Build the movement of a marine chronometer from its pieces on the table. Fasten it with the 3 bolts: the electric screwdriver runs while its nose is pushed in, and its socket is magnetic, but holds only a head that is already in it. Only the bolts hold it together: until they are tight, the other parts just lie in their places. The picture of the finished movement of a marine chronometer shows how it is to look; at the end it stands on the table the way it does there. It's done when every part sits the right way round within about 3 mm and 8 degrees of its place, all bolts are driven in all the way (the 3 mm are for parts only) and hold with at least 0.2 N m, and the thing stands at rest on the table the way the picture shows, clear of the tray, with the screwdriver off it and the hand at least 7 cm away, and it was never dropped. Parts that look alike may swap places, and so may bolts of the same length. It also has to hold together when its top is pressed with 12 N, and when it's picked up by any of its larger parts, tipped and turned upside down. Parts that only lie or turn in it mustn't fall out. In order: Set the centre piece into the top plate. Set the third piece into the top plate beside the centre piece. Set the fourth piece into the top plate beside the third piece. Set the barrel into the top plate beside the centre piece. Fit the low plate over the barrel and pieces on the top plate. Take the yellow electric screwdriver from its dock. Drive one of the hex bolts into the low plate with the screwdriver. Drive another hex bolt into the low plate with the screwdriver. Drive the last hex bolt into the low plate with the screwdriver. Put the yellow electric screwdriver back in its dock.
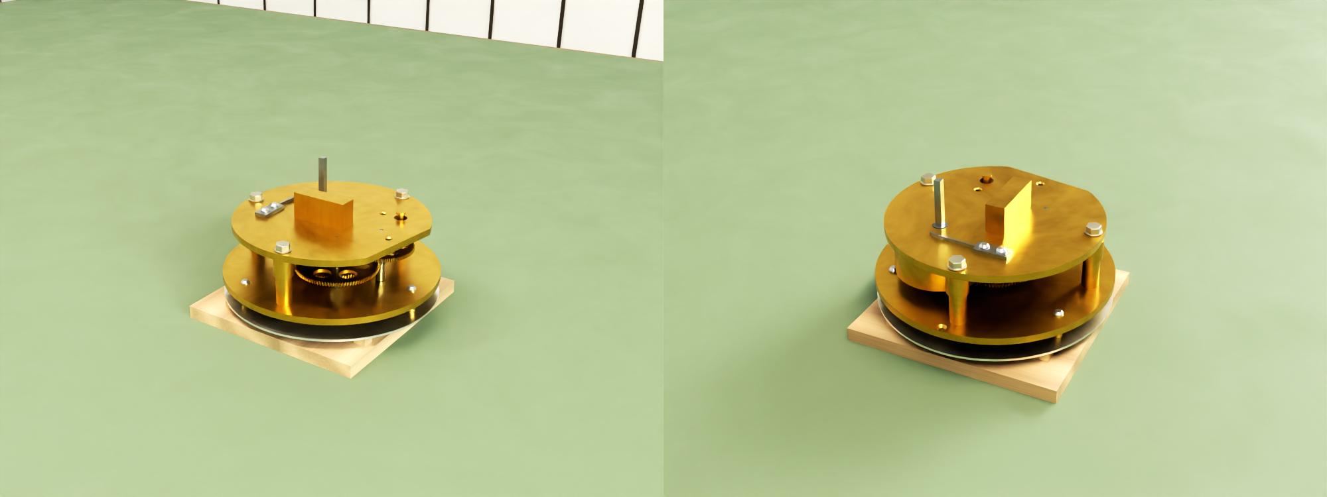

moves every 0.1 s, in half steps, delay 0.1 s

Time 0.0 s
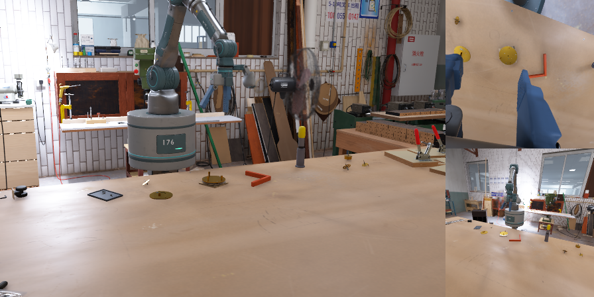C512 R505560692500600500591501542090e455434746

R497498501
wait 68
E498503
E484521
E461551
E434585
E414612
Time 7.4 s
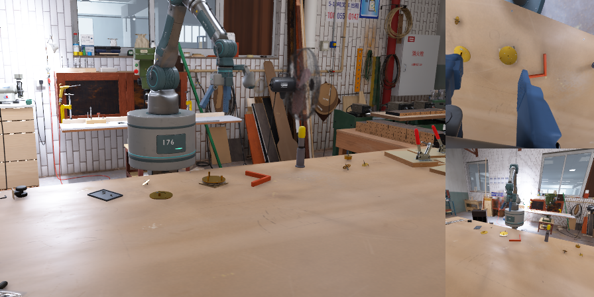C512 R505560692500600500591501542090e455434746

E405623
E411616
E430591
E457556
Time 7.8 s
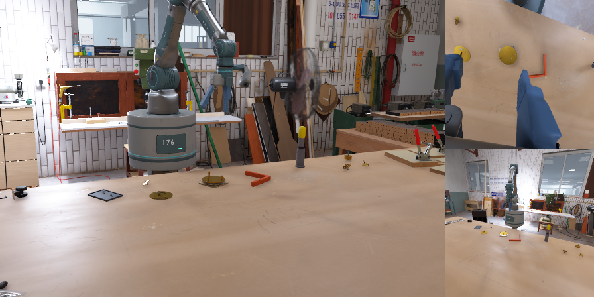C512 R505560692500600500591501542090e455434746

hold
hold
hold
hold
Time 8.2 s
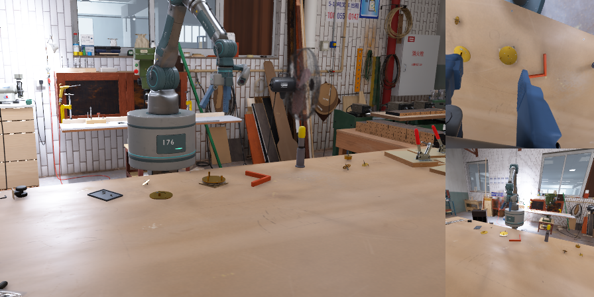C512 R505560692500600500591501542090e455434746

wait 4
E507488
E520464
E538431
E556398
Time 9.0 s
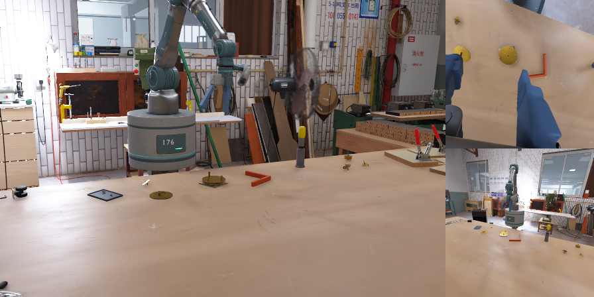C512 R505560692500600500591501542090e455434746

E570372
E578356
E580353
E575362
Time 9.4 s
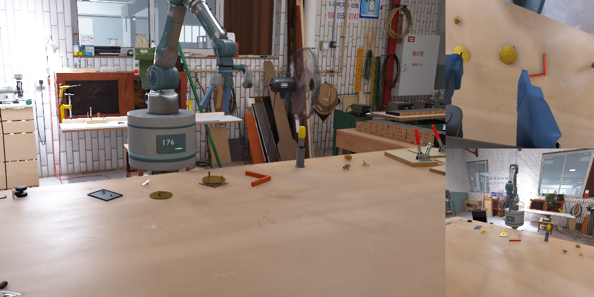C512 R505560692500600500591501542090e455434746

E564383
E547413
E528449
hold
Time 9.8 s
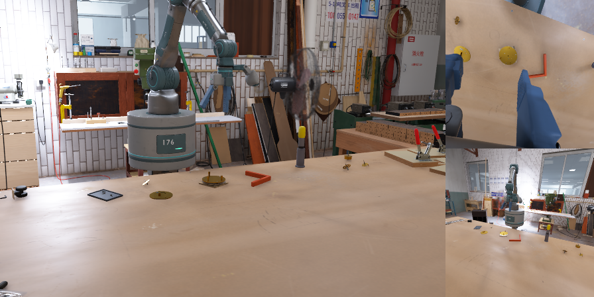C512 R505560692500600500591501542090e455434746

hold
hold
hold
hold
hold
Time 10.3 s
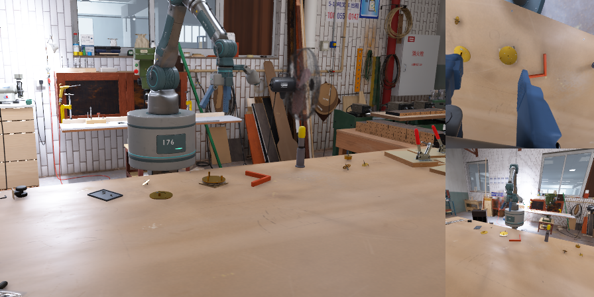C512 R505560692500600500591501542090e455434746

hold
E500501
E500516
E500544
E500576
E500597
E500598
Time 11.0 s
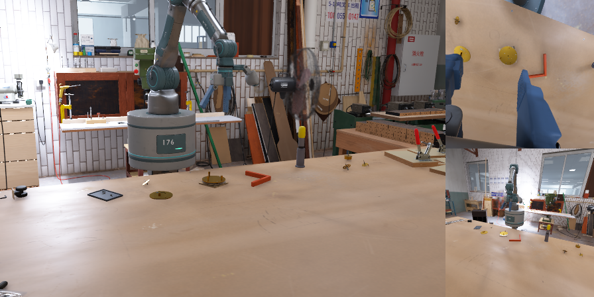C512 R505560692500600500591501542090e455434746

E500577
hold
hold
hold
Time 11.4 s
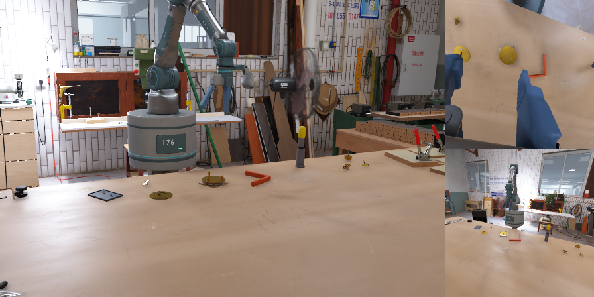C512 R505560692500600500591501542090e455434746

hold
hold
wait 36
E503501
E521509
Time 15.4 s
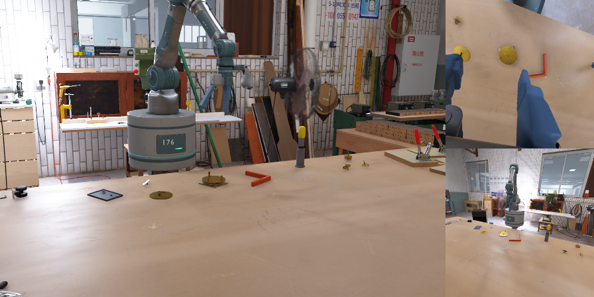C512 R505560692500600500591501542090e455434746

E550521
E577532
E587536
E573530
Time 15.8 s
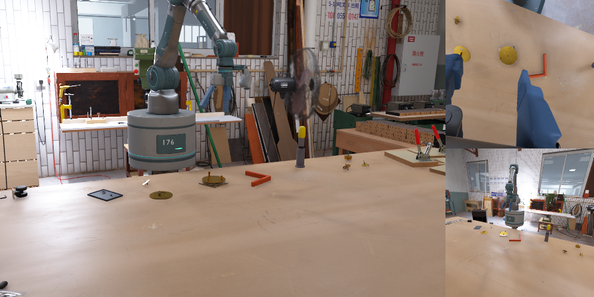C512 R505560692500600500591501542090e455434746

E545519
hold
hold
hold
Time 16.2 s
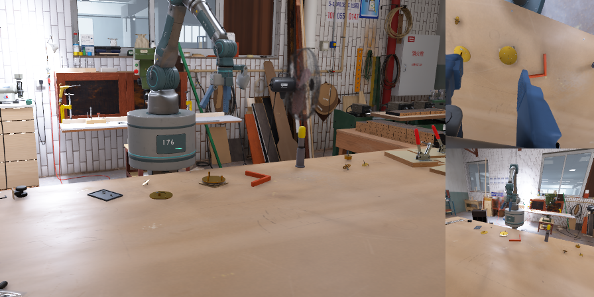C512 R505560692500600500591501542090e455434746

hold
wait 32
R501494498
R506490492
R515484483
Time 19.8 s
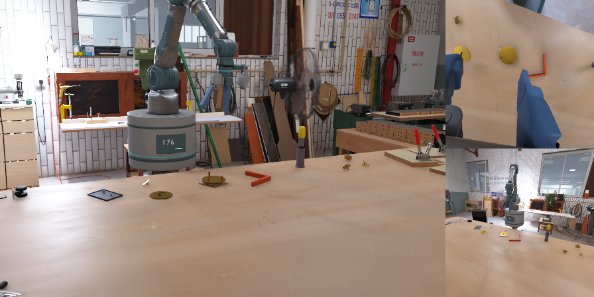C512 R506559692500600499591501542090e455434746

R523480473
R531476466
R532474464
R527476470
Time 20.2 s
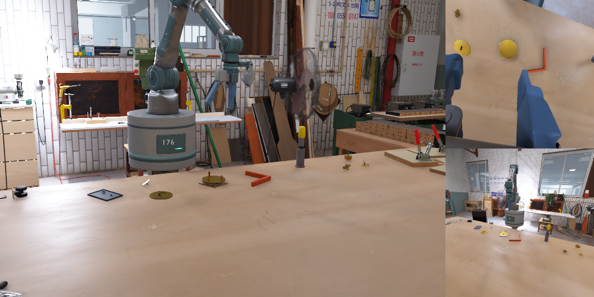C512 R511555686499600500591501542090e458436743

R517482477
R510488487
hold
hold
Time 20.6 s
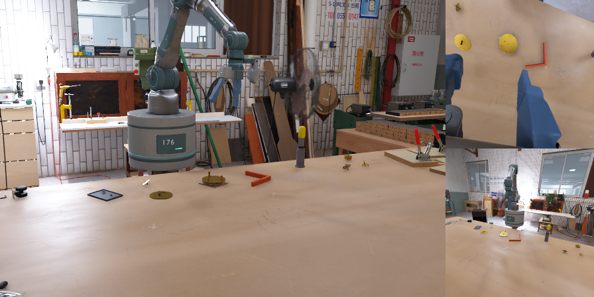C512 R515552681499600500591501542090e460437741

hold
hold
hold
B500501500
R497496501 B500507500
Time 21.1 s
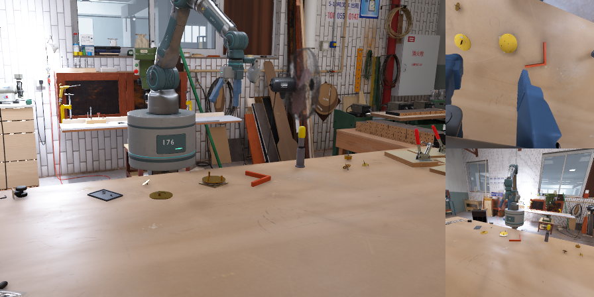C512 R515552681500600500591501542090e460437741

B500517500
B500528499
B500538499
B500547499
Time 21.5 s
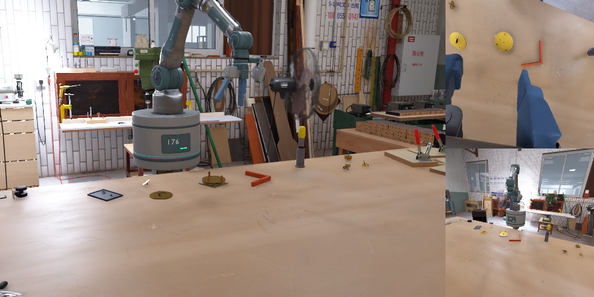C512 R522552684500600500591500542090e466437743

B500554499
B500560499
B500565499
B500569499
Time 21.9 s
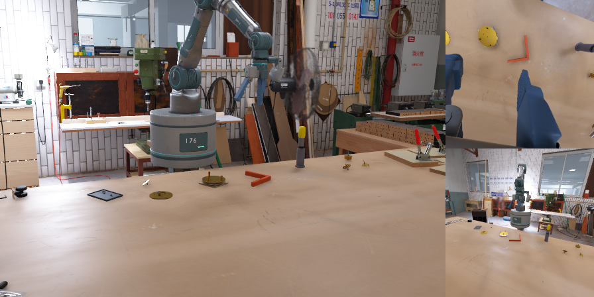C512 R544552694500600500591500541090e486437752

B500570499
B500568499
B500565499
B500561499
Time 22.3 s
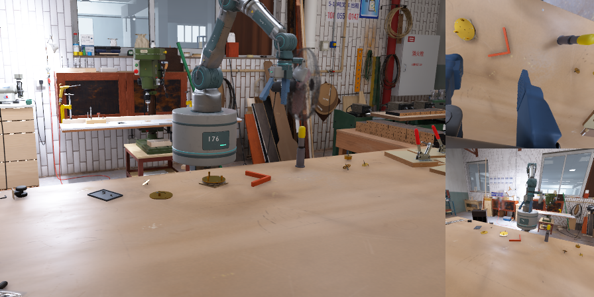C512 R571552706499600499591501541090e513437764

R496498500 B500555499
B500548500
B500539500
B500529500
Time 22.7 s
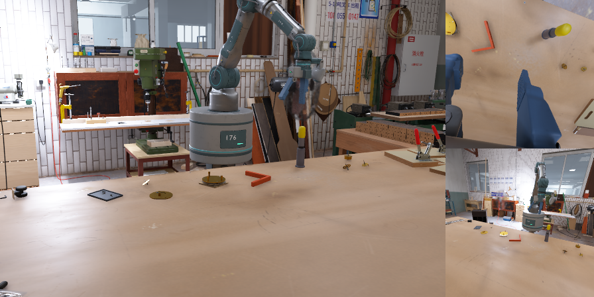C512 R591552715499600499591501541090e534437774

B500518499
hold
hold
hold
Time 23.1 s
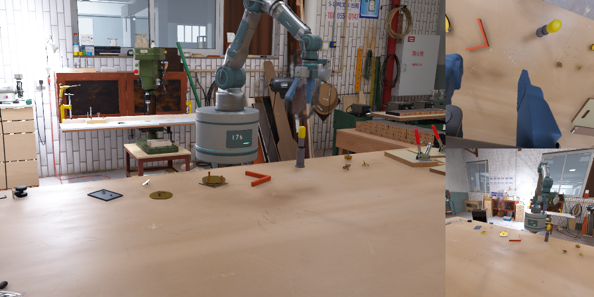C512 R597552717499600499591501541090e542437777

hold
hold
hold
hold
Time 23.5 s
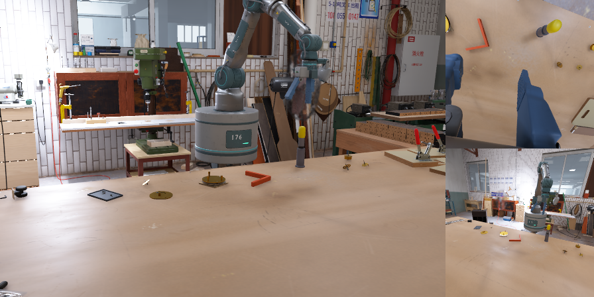C512 R597552717499600500591501541090e542437777

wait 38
R497498501
R497504501
R497514501e502518496
R497524501e501532498
R497532503e501542498
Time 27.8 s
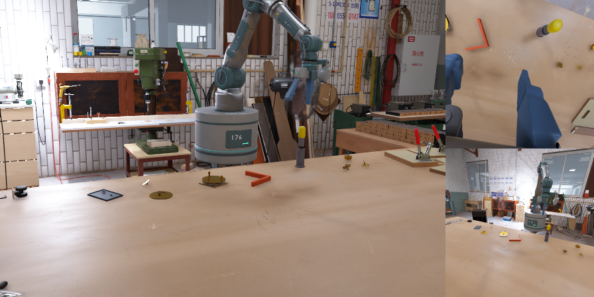C512 R597554717500600499591501541090e542438777

R499538502e501546498
R499548502e502554496
R497556501e502562496
R497562501e501570498
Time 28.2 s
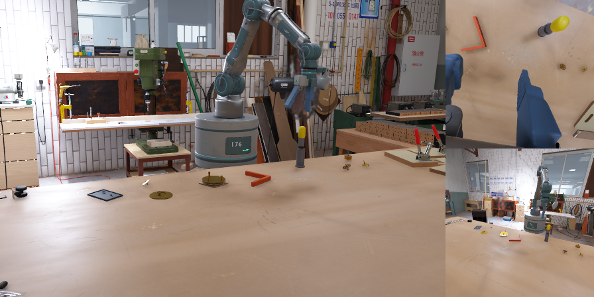C512 R597563717500600500591501541090e542448777

R497566501e497578501
R497570501e496588505
R497572501e492598508
R497574503e488608512
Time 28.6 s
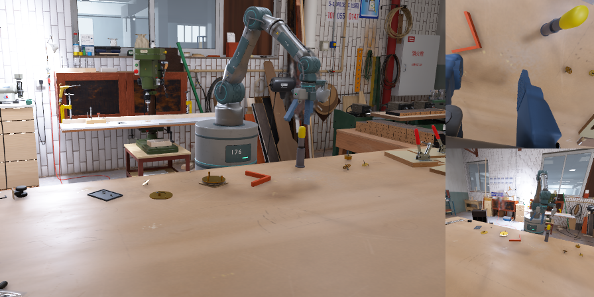C512 R597577717500600500591501541090e544459775

R497574501e484618517
R499570502e479626522
R499568502e475632526
R497564501e471636531
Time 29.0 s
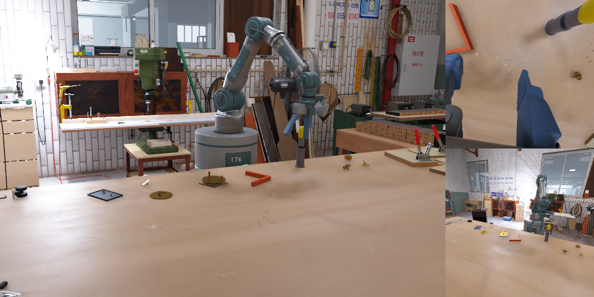C512 R597594717500600500591501541090e546471773

R497560501e467638534
R497552501e465638539
R499546502e462634540
R498536499e462628542
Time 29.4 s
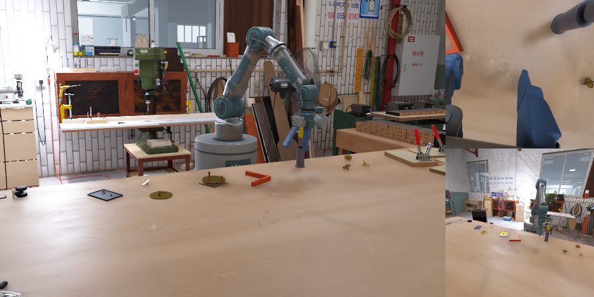C512 R597607717500600500591501541090e547482772

R498528499e462618542
R497518501e462606540
R499510502e467592536
Re471576531
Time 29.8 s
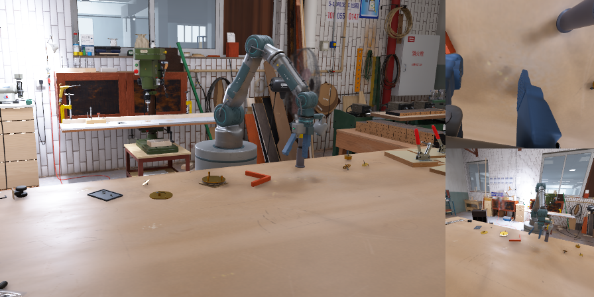C512 R597614717500600499591501541090e546491773

Re476560524
Re484546517
R497498501e489530510
hold
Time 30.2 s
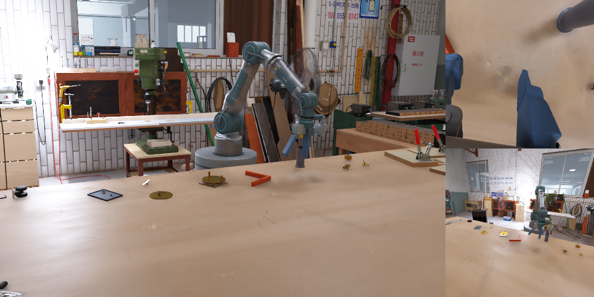C512 R597614717500600499591501541090e543498776

hold
hold
hold
hold
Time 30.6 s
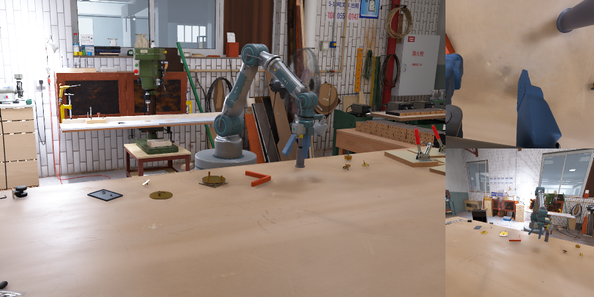C512 R597614717500600499591501541090e542500777

hold
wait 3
R503494503500494500500
R507490503502486501500
R515484507504472502500
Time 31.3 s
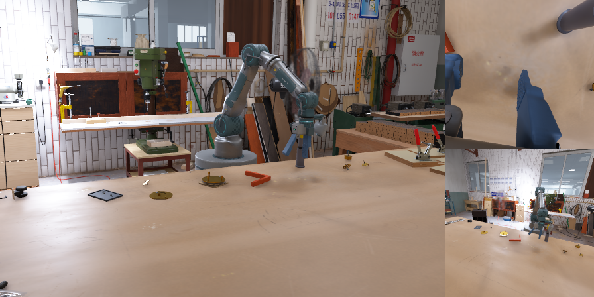C512 R597614718499600500590501544090e542500777

R521482511508460502500
R530482513509448501500
R532486513510442502496
R534490516510438501500
